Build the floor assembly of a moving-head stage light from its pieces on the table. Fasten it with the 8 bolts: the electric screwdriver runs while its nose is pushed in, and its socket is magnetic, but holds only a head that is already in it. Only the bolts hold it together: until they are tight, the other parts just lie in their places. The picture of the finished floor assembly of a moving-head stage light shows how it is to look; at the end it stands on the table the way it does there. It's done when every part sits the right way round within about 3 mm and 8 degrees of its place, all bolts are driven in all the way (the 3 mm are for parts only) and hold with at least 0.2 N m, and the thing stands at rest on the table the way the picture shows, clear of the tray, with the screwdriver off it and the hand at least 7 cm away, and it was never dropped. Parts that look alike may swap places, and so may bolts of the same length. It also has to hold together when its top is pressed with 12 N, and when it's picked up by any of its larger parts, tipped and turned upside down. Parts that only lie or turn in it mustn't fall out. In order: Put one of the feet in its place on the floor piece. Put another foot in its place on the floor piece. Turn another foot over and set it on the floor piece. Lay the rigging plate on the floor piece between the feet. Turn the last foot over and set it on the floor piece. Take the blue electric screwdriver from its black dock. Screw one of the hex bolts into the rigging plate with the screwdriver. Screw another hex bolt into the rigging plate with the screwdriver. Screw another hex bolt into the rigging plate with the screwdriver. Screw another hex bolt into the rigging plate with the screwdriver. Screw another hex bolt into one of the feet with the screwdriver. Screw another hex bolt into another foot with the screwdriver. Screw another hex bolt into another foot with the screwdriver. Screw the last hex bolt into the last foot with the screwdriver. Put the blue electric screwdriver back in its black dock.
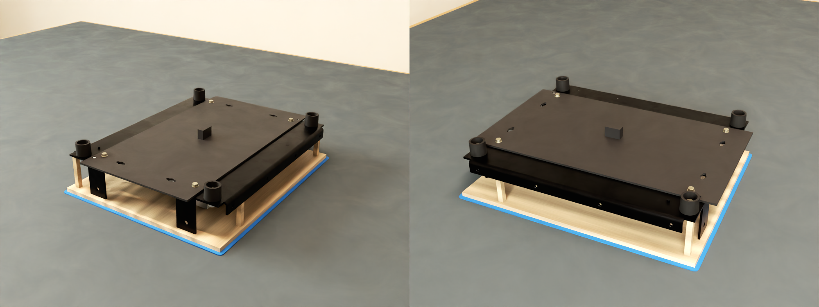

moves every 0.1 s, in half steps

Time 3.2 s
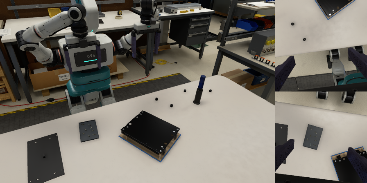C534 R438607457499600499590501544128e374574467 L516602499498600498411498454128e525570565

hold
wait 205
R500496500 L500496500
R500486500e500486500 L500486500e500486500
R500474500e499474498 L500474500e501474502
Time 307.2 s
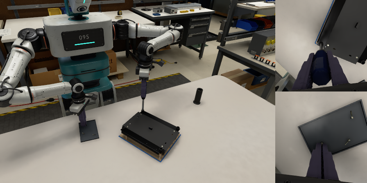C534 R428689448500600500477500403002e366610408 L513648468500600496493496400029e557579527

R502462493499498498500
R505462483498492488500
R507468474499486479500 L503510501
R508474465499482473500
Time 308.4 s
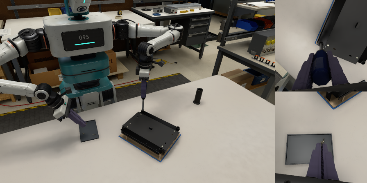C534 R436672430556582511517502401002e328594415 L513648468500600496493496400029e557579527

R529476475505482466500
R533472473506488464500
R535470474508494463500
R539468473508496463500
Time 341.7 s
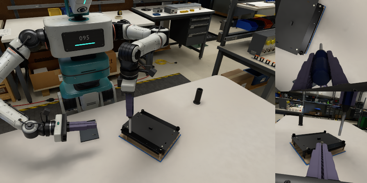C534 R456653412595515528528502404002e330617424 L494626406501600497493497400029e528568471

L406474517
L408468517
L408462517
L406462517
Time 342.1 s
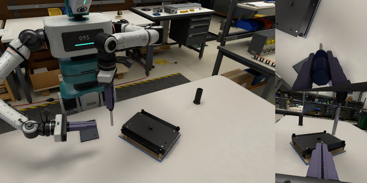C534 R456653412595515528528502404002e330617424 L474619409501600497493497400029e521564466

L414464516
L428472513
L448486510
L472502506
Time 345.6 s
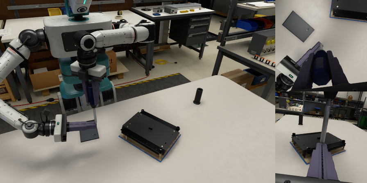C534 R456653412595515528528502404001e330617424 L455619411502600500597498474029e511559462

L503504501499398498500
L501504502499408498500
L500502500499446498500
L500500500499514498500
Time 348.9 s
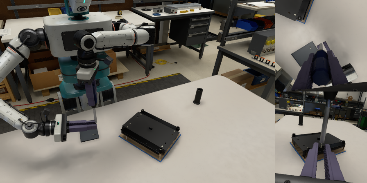C534 R456653412595515528528502404014e330616425 L457619412500600497493497400029e511562461

R464496490500500500497 L506472504
R461500493496496508507 L525492516
R469508496492494518500 L545520530
R479512501489492528500 L561536539
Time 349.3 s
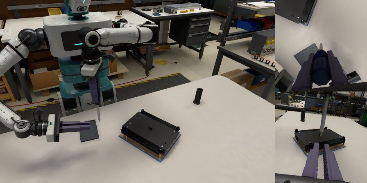C534 R449653410593522530530501405011e326611425 L462618416500600497493497400029e517562464

R484514504486490533500 L564540541
R486514503484490533500 L563544539
R484516504484490533500 L564546536
R484518504487490535500 L565546538
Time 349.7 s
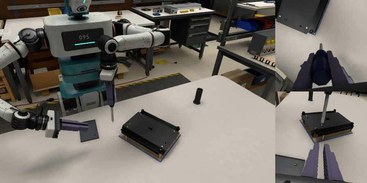C534 R445657411582547532537499407011e326601419 L477628424500600497493497400029e532568473

R482518502487490535500 L559544540
R482516502484490533500 L547540534
R482516502484488533500e524466472 L532536523
R484516502487490535500 L516528509e511508513
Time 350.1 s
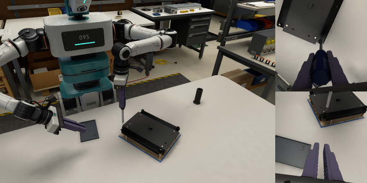C534 R441661411564570531545499411011e330594414 L487637432500600497493497400029e541574482

R484514502487490535500 L505518502
R484514502484488533500 L500510500
R485514501485486529500 L500506500
R488508502484480521500 L499500498
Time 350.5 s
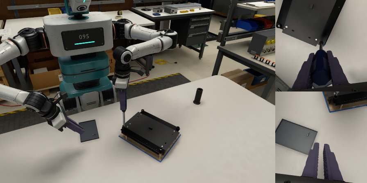C534 R437664411542586527552501415011e338589409 L488641432500600497493497400029e541574483

R488508502482472515500 L499500498
R489508504483468512500
R491508503484466510500
R491508503484466510500
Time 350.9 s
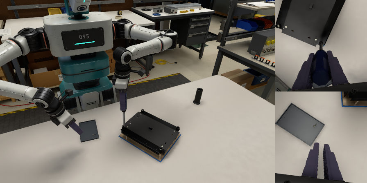C534 R435665412528593524571497429011e344587406 L488641431500600497493497400029e541575483

R491510503483468511500
R492510503483468511500
R494508502485468512500
R492508503485468512500
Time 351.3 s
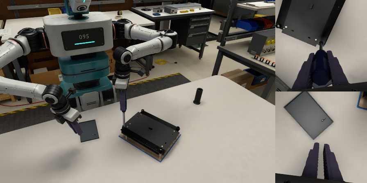C534 R433667412515597517586496450011e350586403 L488641431500600497493497400029e541575483

R492508503483468511500
R492506503483468511500
R492506501483468511500
R494508500484468510500
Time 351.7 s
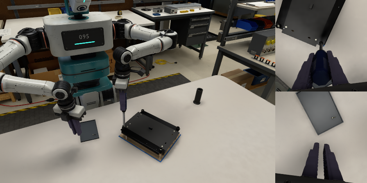C534 R431669412504600506596498473011e356585402 L488641431500600497493497400029e541574483

R494508502486468509500
R494506502489466506500
R497506503496464501500
R498506507500464500500
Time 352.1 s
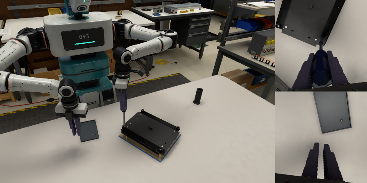C534 R430670412499600499600501499011e360584401 L488641431500600497493497400029e541574483

R496508508500464500500
R496508508500462500500
R498508507500462500500
R498508507500462500500
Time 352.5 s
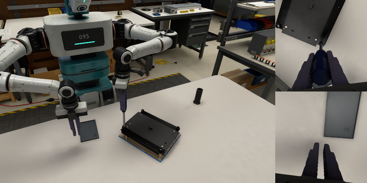C534 R429672413499600499596501527011e360584401 L488641431500600497493497400029e541575483

R498508507500462500500
R501508508500464500500
R503506509500464500500
R504506511500462500500
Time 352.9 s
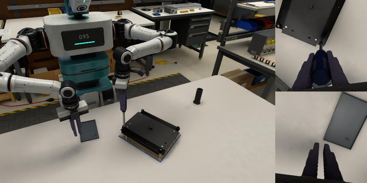C534 R430674414499600499584501554011e361585401 L488641431500600497493497400029e541575483

R506508511500462500500
R508508510500464500500e518494496
R509508512500464500500 Le501498502
R512506515500462500500
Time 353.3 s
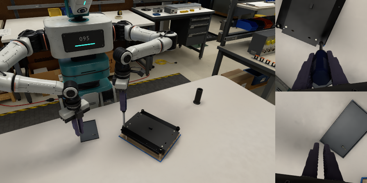C534 R432676417500600499565501576011e364584401 L488641432500600498493498400029e541575483

R516506513500462500500
R518510515500464500500
R519508517500464500500
R520506518500462500500
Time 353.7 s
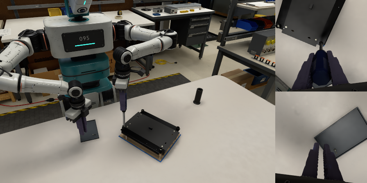C534 R436677420500600499541501591011e369585400 L488641431500600497493497400029e541574483

R521506518500462500500
R522508520500464500500
R522510520500464500500
R521510518500462500500
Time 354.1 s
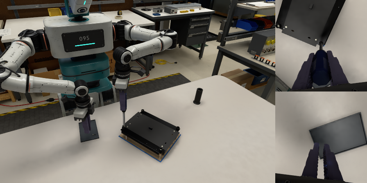C534 R441679424500600499513501599011e376586400 L488641431500600497493497400029e541574483

R521508518500464500500
R518512515500472500500
R512516510500480500500
R507520506500490500500
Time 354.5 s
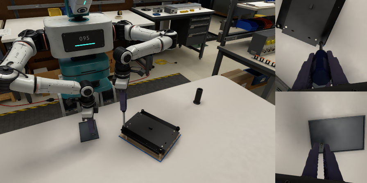C534 R445682427499600499491501600011e381587401 L488641431500600497493497400029e541574483

R503520503
R501514502499500498500
R500508500
hold
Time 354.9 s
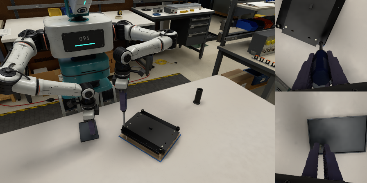C534 R446685427500600499490501599011e382589401 L488641431500600497493497400029e541574483

hold
R502500499
hold
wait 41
R498502501 L500500500
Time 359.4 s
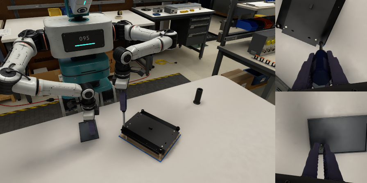C534 R446685427500600499490501599011e382589402 L488641431500600497493497400029e541574483

R498506501500498500500 L498504501
R497512499 L496506501
R499514498500498500500 L496508501
R499514498 L498506501
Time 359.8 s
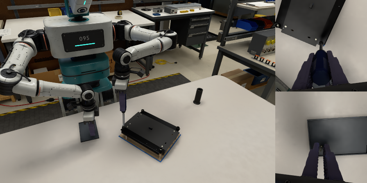C534 R446688427500600499489501599011e382590402 L487642432500600497493497400029e541575483

R500514500 L498504501
R498512501 L497502499
R500508500 L497502499
R500506500 L498502501
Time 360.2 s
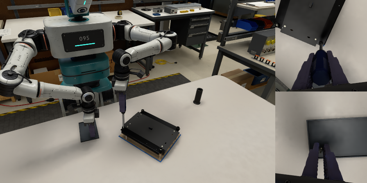C534 R445690427500600499488501599011e382592402 L487643431500600497493497400029e540576482

R500504500
R500502500500500500489 L501500502
hold
L502502499
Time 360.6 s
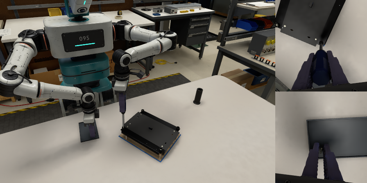C534 R446690427500600499488501599011e382592402 L487644432500600497493497400029e540576482

L500504500
L501504502
L501504502
L500504500
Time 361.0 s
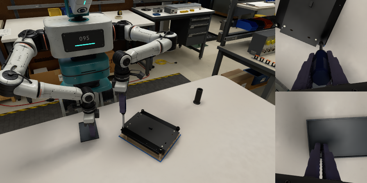C534 R446690427500600499488501599006e382592402 L487645432500600497493497400029e541576483

hold
R497500497
R490492495
R490490495
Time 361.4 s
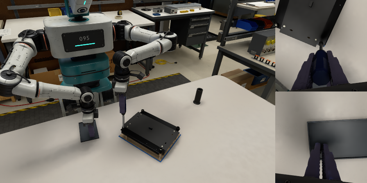C534 R444689427500600499488501599006e381591402 L487645432500600497493497400029e541577482

R493498498
R497504499
R500506500
R500506500
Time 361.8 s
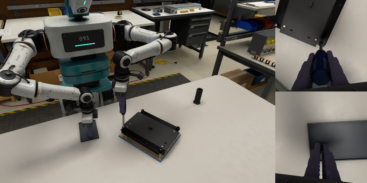C534 R444690426500600499488501599006e381591402 L487645432500600497493497400029e541577482

hold
R500502500500500500515
R500502500500500500506
hold
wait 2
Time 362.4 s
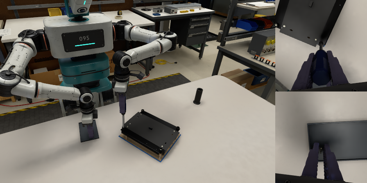C534 R444690426500600499488501599012e381592402 L487645432500600497493497400029e541577482

hold
hold
R504500501
R510500503
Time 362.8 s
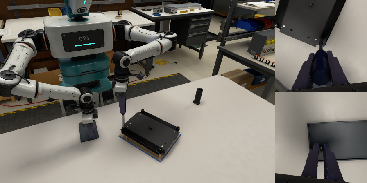C534 R444690426500600499488501599012e381592402 L487645432500600497493497400029e541577482

R514500503
R511498502
R509498501
R507500502500500500497
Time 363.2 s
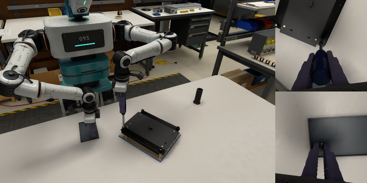C534 R447690427500600499488501599012e383592402 L487645432500600497493497400029e541577482

hold
R500502500500500500506
R500504500
hold
hold
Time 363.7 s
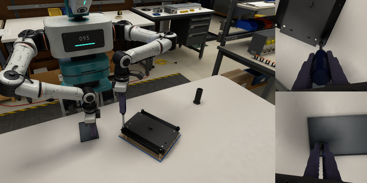C534 R447690427500600500488500599008e384592402 L487645432500600497493497400029e541577482

hold
L500498500
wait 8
L497496499
hold
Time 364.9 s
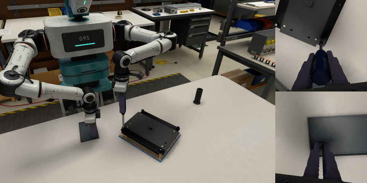C534 R447690427500600499488501599008e384592402 L487645432500600497493497400029e540576482

hold
L500500500
L500502500
hold
L502502499
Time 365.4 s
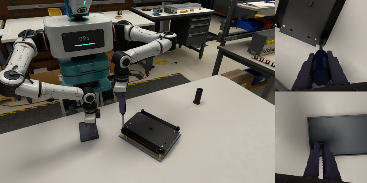C534 R447690427500600499488501599008e384592402 L487645432500600497493497400029e540577482

L502502499
L500502500
L500502500
L500504500
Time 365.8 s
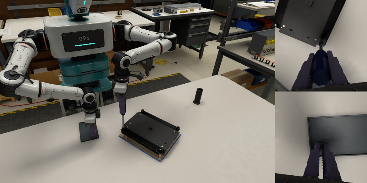C534 R447690427500600499488501599008e384592402 L487646432500600497493497400029e540577482

L500506500
L500508500
L502508499
hold
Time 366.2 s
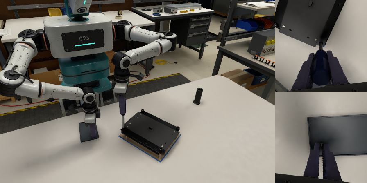C534 R447690427500600499488501599008e384592402 L487646432500600497493497400029e540577482

hold
hold
hold
hold
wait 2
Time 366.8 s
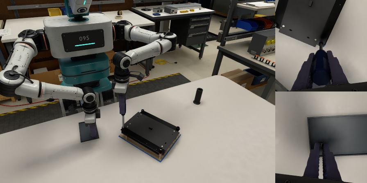C534 R447690427500600499488501599008e384592402 L487646432500600497493497400029e540577482

hold
hold
hold
hold
hold
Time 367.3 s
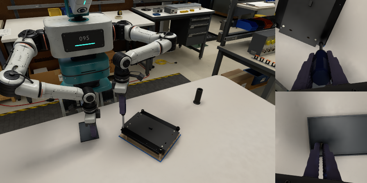C534 R447690427500600499488501599008e384592402 L487646432500600497493497400029e540577482

L501506502
L503508501
L503510501
L503512503
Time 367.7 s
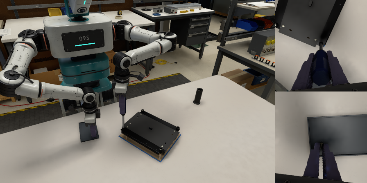C534 R447690427500600499488501599008e384592402 L487647432500600497493497400029e541577483

L503512503
hold
hold
hold
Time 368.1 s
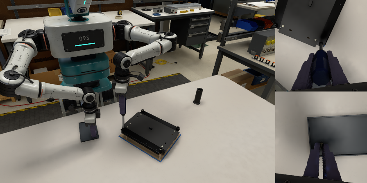C534 R447690427500600499488501599008e384592402 L487647432499600497493497400029e541578483

L501510502
hold
L503510501
L503510501
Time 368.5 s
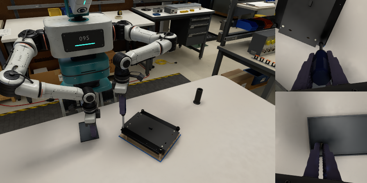C534 R447690427500600499488501599008e384592402 L487647432500600497493497400029e541578483

L503512501
hold
hold
hold
